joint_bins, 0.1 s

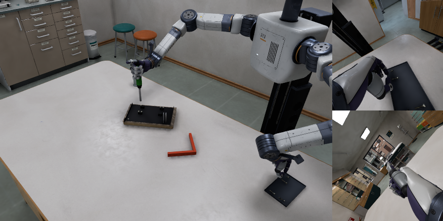R joints 90 47 -121 74 70 37 116, 716 -194 283, 19 98 5, 98 -19 3, 0, tips 54 100 78, 23 34 62, 5 29 64, -11 31 69, -28 42 75. L joints 70 71 -100 98 100 -97 -127, 327 428 38, -9 22 -97, 93 37 0, 1, tips 17 -35 106, 19 -59 108, 6 -43 74, -10 -40 66, -21 -39 60. Torso joints 678. Base. Camera 1034 867 856, -32 -74 -59, -92 39 0

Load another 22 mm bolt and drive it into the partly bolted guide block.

128 128 128 128 128 128 128 0 128 128 128 128 128 128 128 128 128 128 128 128 128 128 128 127 128 128 127 127 129 127 2 128 128 128 128 128 128 128 128 128 128 128 128 128 128 128 128 128 128 128
